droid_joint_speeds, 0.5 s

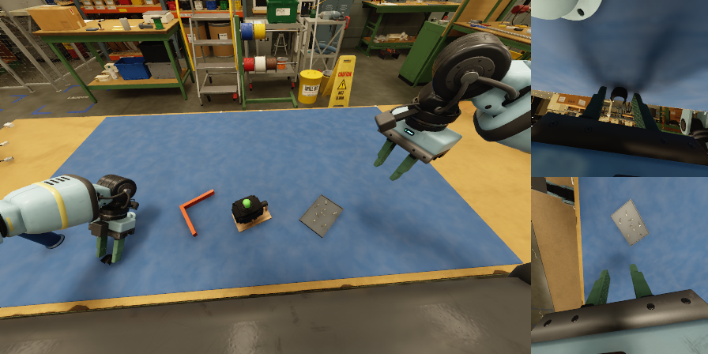R joints 112 62 -74 116 -84 104 -56, 434 -307 1041, 0 0 -100, 94 35 0, 36. L joints 96 52 -108 76 -88 103 7, 373 455 780, -68 24 -70, -33 -94 0, 45. Torso joints 435. Base. Head -4 50. Camera 175 -5 1341, 64 -5 -77, -7 -100 0

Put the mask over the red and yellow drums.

[0.00, 0.00, 0.00, 0.00, 0.00, 0.00, 0.00, 0.67, -0.01, 0.01, 0.00, 0.01, -0.01, -0.02, 0.00, 0.95, 0.000, 0.000, 0.000, 0.000, 0.00, 0.00]
